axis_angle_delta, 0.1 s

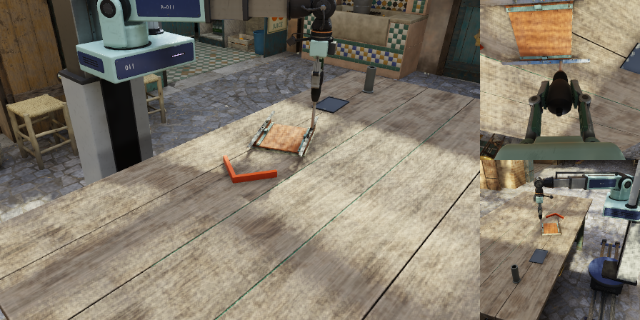R 631 312 201, 1 -2 -100, -40 91 -2, 37. Base. Camera 1292 -750 610, -60 63 -50, 73 68 0

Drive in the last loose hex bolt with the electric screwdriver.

position: 0.0 0.0 -0.5; rotation: 0.07 -0.99 0.09 0.1; gripper: 0.0
base: 0.0 0.0 0.0
